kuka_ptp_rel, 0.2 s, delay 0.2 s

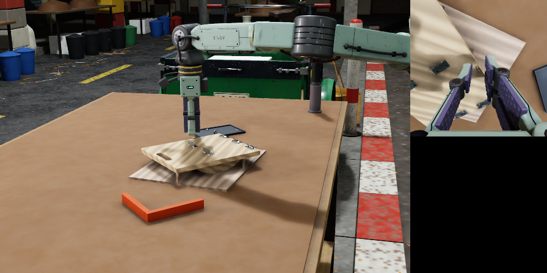R joints -44 102 98 73 77 86 -44, 837 85 74, 0 0 -100, 27 -96 0, 19. Torso joints 611. Base. Camera 386 1511 483, 27 -92 -28, -96 -27 -2

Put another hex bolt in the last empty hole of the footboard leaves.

PTP_REL {A1 -1.80, A2 3.65, A3 3.10, A4 10.39, A5 7.23, A6 -6.28, A7 -17.16}
